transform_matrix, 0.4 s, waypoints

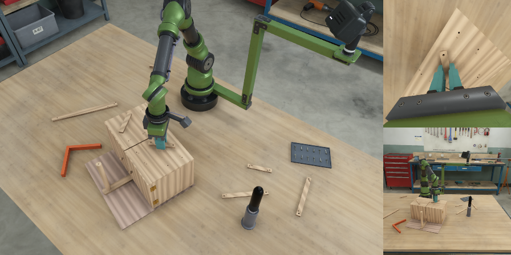R 394 150 945, 0 0 -100, 86 52 0, 14. Camera 813 622 1745, -50 -41 -76, -63 77 0
matrix: -0.517 0.856 0.000 0.394 0.856 0.517 0.004 0.150 0.003 0.002 -1.000 0.945; gripper: 0.014

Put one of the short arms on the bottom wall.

matrix: -0.517 0.856 0.000 0.394 0.856 0.517 0.004 0.151 0.003 0.002 -1.000 0.941; gripper: 0.000
